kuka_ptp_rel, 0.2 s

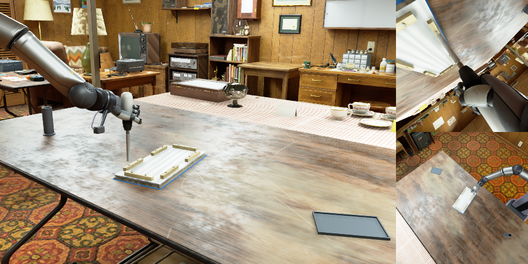R joints 143 56 -33 72 -92 42 -52, 498 -627 175, 73 -66 -20, 57 74 -37, 0, tips 30 55 86, 17 30 60, 5 29 62, -8 25 59. Torso joints 730. Base. Camera -271 -1397 438, 77 58 -27, 60 -80 1

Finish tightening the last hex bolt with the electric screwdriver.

PTP_REL {A1 -1.51, A2 0.84, A3 1.31, A4 -0.71, A5 0.19, A6 0.05, A7 -0.64}
